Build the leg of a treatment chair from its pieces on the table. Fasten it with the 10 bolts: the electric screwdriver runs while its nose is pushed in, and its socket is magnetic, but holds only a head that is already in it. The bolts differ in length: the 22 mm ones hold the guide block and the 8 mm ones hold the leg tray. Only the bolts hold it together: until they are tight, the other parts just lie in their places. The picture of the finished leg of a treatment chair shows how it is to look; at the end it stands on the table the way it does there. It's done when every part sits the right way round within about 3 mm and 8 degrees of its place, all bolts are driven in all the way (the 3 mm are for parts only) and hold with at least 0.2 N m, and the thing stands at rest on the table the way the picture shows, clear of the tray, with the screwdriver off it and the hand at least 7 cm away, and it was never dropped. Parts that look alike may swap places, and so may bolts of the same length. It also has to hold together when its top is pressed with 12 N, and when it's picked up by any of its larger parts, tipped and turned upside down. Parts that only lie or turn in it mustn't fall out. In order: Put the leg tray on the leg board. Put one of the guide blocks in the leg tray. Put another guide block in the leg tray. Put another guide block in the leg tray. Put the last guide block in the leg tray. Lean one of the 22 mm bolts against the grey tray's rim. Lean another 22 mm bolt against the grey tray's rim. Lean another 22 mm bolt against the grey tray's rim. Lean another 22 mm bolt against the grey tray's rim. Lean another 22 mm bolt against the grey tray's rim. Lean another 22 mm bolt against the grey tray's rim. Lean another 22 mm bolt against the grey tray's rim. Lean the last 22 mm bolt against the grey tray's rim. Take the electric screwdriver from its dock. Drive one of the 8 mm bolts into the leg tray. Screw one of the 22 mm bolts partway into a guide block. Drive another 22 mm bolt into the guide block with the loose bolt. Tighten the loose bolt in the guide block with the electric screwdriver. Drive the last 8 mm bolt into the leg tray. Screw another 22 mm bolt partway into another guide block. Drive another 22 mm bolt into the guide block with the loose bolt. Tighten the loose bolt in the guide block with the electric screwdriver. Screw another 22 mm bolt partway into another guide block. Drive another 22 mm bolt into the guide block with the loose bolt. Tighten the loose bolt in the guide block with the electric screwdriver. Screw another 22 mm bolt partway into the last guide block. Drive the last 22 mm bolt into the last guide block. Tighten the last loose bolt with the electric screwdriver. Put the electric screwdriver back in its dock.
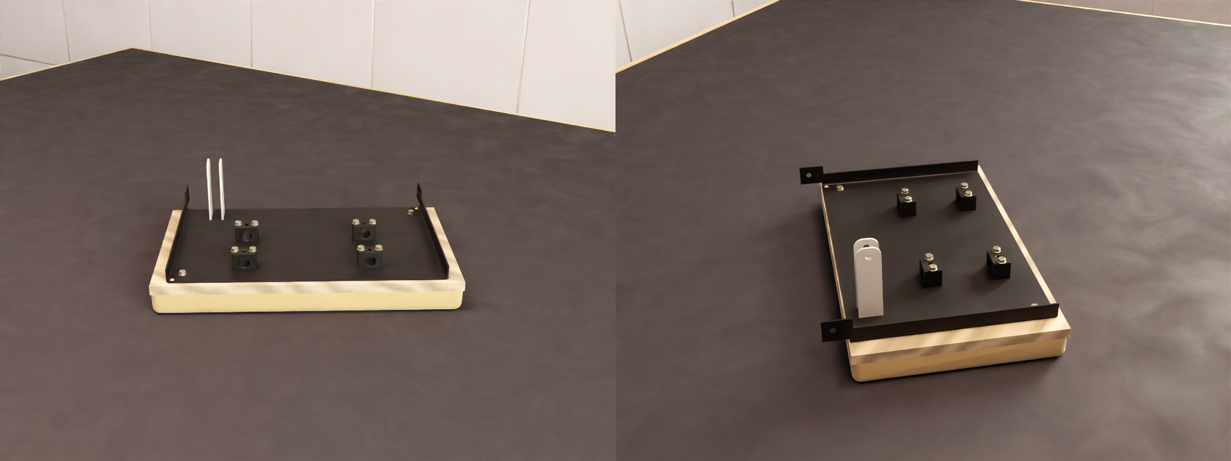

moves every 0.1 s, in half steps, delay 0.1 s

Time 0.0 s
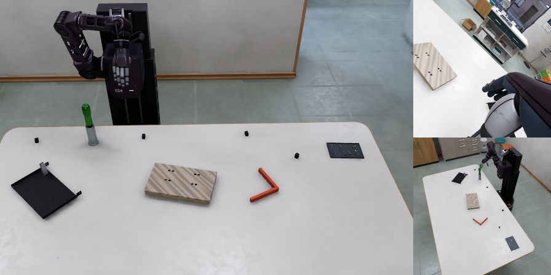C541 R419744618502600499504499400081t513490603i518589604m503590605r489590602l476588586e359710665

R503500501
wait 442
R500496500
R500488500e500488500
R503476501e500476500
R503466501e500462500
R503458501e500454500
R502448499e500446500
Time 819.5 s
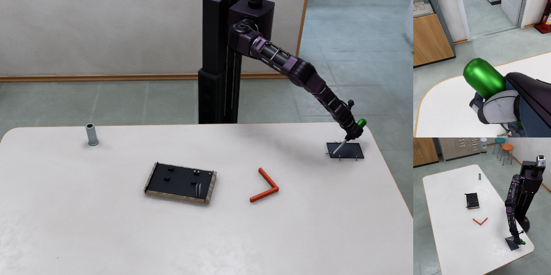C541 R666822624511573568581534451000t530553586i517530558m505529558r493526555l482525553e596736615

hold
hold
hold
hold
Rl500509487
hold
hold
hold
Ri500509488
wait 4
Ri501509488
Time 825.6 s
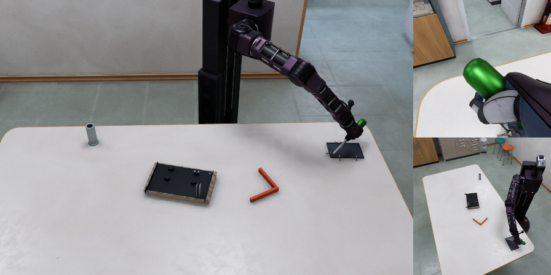C541 R666822624511573568581534451000t530554586i517531558m505529558r492526555l482525553e596736615

hold
hold
hold
Rr499510491
hold
hold
hold
Rl499508488
hold
hold
hold
Rl500508487
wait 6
Rl501508487
hold
hold
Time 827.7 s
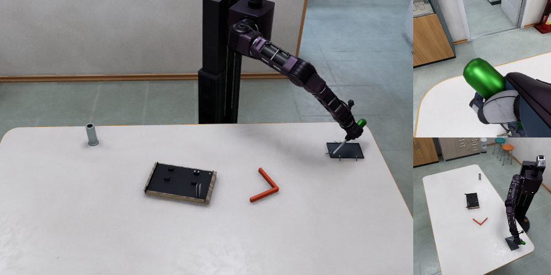C541 R666822624511573568581534451000t530554586i517531558m505529558r492526555l482525553e596736615

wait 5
Rl500508486
hold
R487486494497502499500
R468474484498506494500
R442458473499508486500
R420448467502508478500
R407444461502508471500
R402446459504508471500
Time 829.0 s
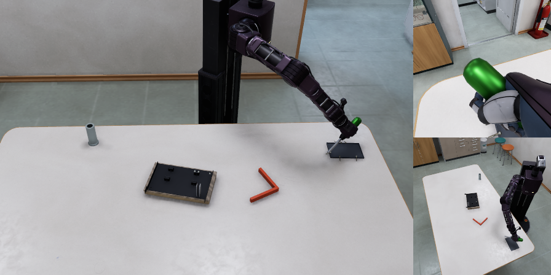C541 R657816620520572567581527447000t530554586i517531558m505529558r492526555l482525553e584730602

R400452458503510469500
R400456459505510470500
R397462456505512470500
R396464455507514469500
R406472457504514473500
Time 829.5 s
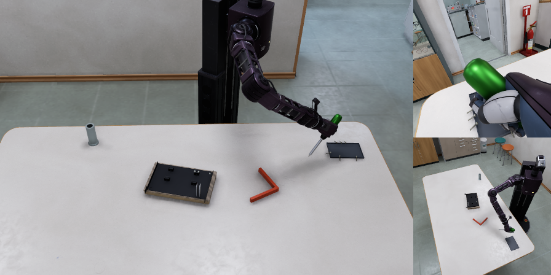C541 R635805610543561566580508441000t530554586i517531558m505529558r492526554l482525553e544737588

R420476467505512479500m500511492
R437480475504512481500
R444480477504512483500
R442484473504514483500
R440482474504514483500
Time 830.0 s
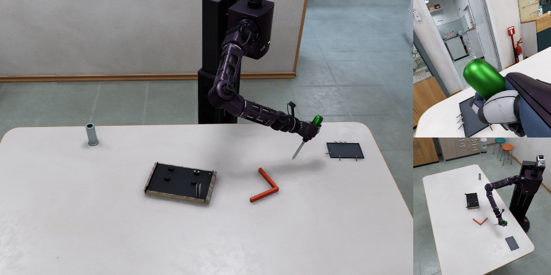C541 R617800601560550562573496432000t530554586i517531558m505529558r493526554l482525552e515747594

R440484472504514483500
R435482470506516483500
R429482467505520481500
R420480465507524480500l500508487
R409478460507528478500
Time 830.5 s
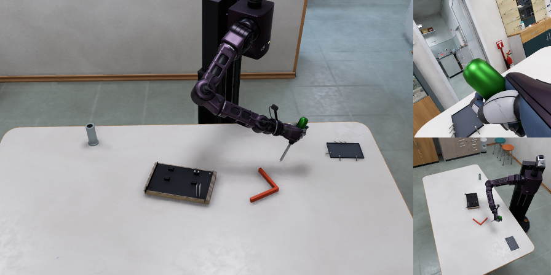C541 R602795594574538556563489423000t530554586i517531558m505529558r493526554l482525552e498752604

R403478456508532477500
R403478456508536477500
R405480455507536480500r499510492
R408480456508536482500m499510492
R408482456508538482500
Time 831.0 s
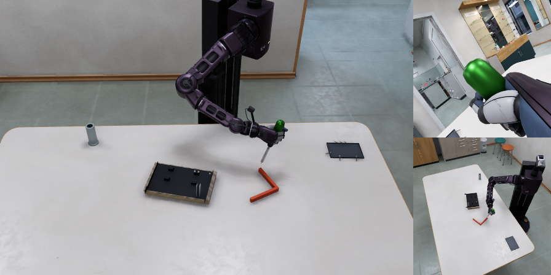C541 R580790583591521535539485409000t530554586i517531558m505529558r493526554l482525552e481757623

R409484460508538482500l500508488
R412484461509540484500
R415484464508540486500
R417486464508540486500
R416492462508540486500
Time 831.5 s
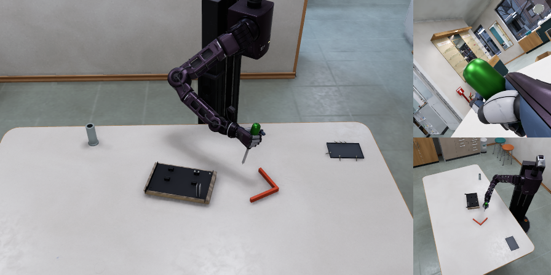C541 R559785572600507506507487401000t530554586i517531558m504529558r493526554l482525552e474761641

R416494460508540488500
R416494460507540491500
R415492462507540491500r498510492
R409494460508542493500
R409494458508542493500
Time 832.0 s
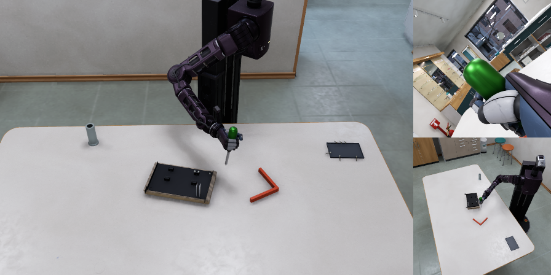C541 R538782561596499474474493404000t530554586i517531558m504529558r493526554l482525552e474766653

R406494453507540495500m500510492
R404494452507540497500
R403496450508538499500
R404496452509536501500
R404496452510534503500
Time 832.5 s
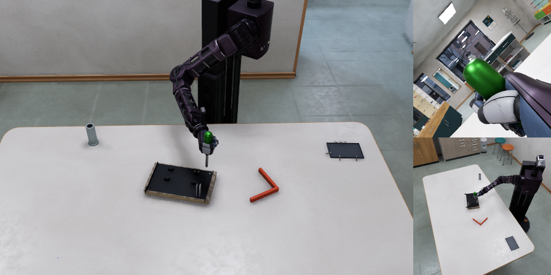C541 R514781549583499444444499417000t530554586i517531558m504529558r492526554l482525552e476769657

R406498451508532503500
R408500450508530505500r499510493
R409502449509528507500
R409504448510528509500l501509488
R409508448509524512500
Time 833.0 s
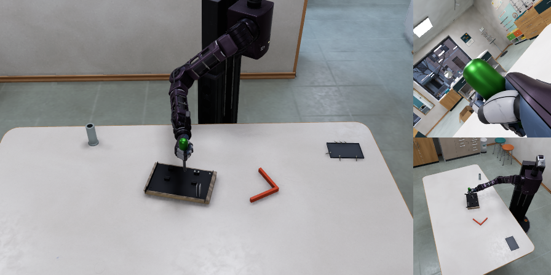C541 R489780537567506426426501433000t530554586i517531558m504529558r492526554l482525552e476768651

R409516449510522513500r499510492
R412524451510520513500
R415530452510520513500l500508488
R430534459507516512500
R456538474505512509500
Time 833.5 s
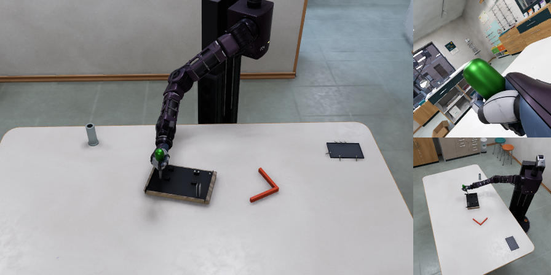C541 R466785524552516416416496446000t530554586i517531558m505529558r492526554l482525552e476761637

R479534489504508505500
R496520500
hold
hold
R504500500503500501500
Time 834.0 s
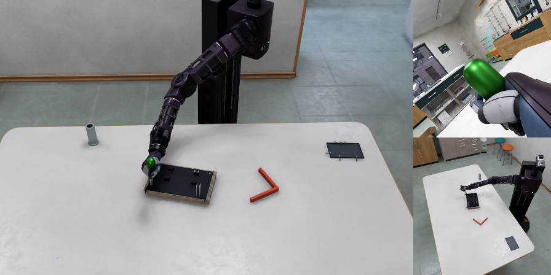C541 R459791520547520414413494451000t530554586i517531558m505529558r492526554l482525552e479760629

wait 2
Rl499508489
R503496503
hold
Rm500510492
hold
Ri500509488l500508488
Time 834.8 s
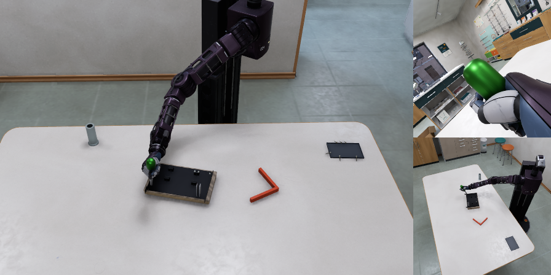C541 R459791520547521414413494451000t530554586i517531558m505529558r492526554l481525552e479760629

hold
R503498501r499509491
R500502500
R497506499
R499508498
R502508499
Rl501508488
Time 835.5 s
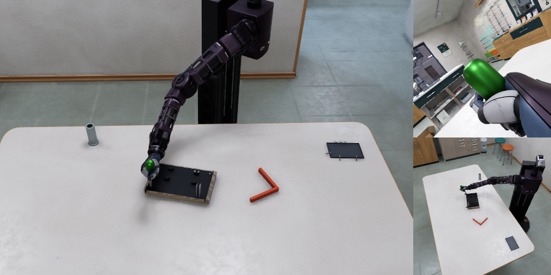C541 R458793520547521414413494451000t529554586i516531558m505529558r493526554l481525552e480760627

R503500503
R503498503
hold
R504500500r498510492
hold
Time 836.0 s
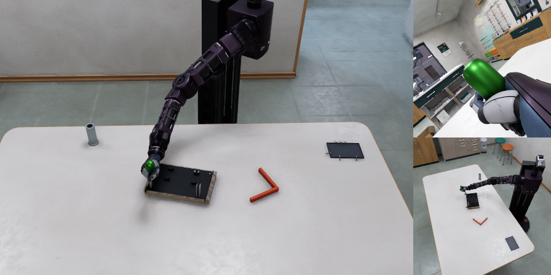C541 R458794520547521414413494451000t529554586i516531558m505529558r493526554l482526552e481760626

R504500499l500508488
Ri501508489
hold
R506498500
hold
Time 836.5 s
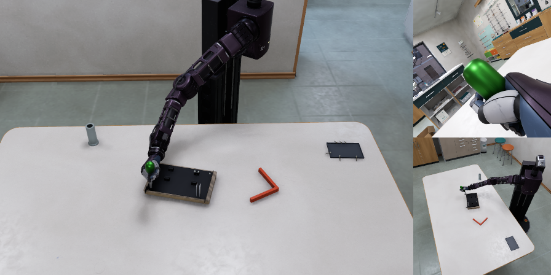C541 R458794519547521414413495451000t530554586i517531558m505529558r492526554l482525552e481760625

Rr499510492
hold
R503496503500500500500
hold
hold
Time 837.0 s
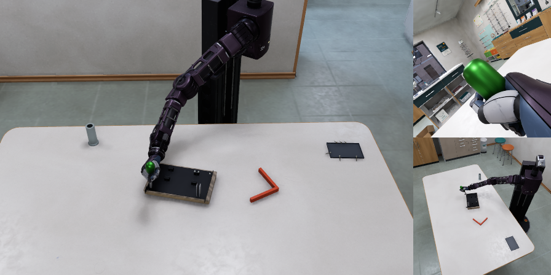C541 R458794519547522414413495451000t530554586i517531558m505529558r492526554l482525552e481760625

Ri501508488
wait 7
Rr499510492
hold
hold
R503496503498500501500
R502492510491500499500
R501488519486500497500
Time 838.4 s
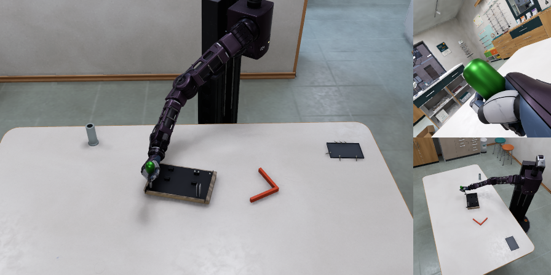C541 R458794519547521414413495451000t530554586i517531558m505530558r492526554l482525552e481760625

R498484527479500495500l499508488
R495488532476500494500
R495490536471500492500i500508488
R496492538469500493500
R496496538472500494500
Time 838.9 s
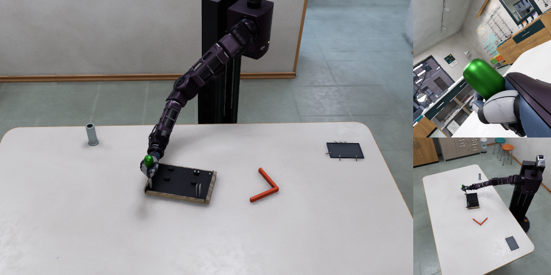C541 R457791525547505412413490452000t530554586i517531558m505529558r492526554l481525552e482765631

R495500532476500494500
R498500522483500496500l500508487
R499500515490500495500
hold
hold
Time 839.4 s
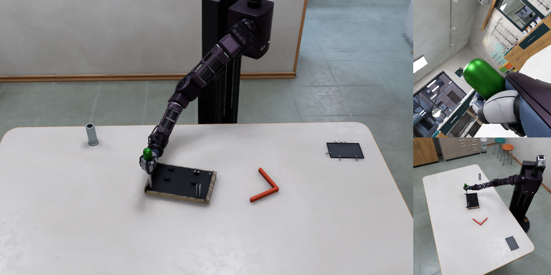C541 R456789530547489413412486454000t530554586i517531558m505529558r492526554l482525552e483769633

hold
hold
Rl500508488
Rl501508488
Re496494495
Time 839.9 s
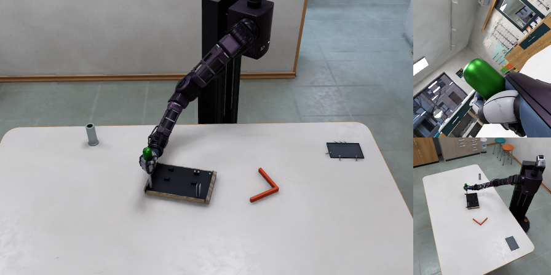C541 R455789531547488413412485454000t530554586i517531558m505529558r492526554l482525552e483769633

hold
hold
hold
hold
hold
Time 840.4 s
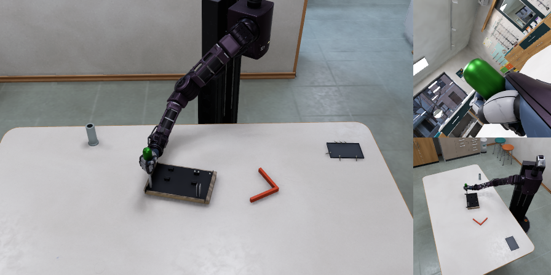C541 R455789531547488413412485454000t530554586i517531558m505529558r492526554l482525552e482768633

R504506500
hold
Rl500508488
R504506500499500498500
hold
